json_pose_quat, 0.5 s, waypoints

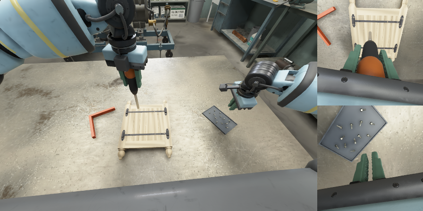R 500 -385 842, 14 -13 -98, 98 -9 16, 9. L 514 58 1009, -1 0 -100, -26 -97 0, 37. Base. Head -5 52. Camera 200 -6 1273, 61 -5 -79, -9 -100 0
{"right": {"position": [0.500, -0.385, 0.842], "rotation": [0.096, 0.736, 0.669, 0.010], "gripper": 0.009}, "left": {"position": [0.514, 0.058, 1.009], "rotation": [0.001, -0.991, 0.131, 0.003], "gripper": 0.037}, "base": [0.000, 0.000, 0.000], "head": [-0.087, 0.906]}

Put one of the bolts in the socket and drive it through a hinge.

{"right": {"position": [0.525, -0.366, 0.828], "rotation": [0.117, 0.495, 0.861, -0.024], "gripper": 0.010}, "left": {"position": [0.514, 0.058, 1.011], "gripper": 0.000}}
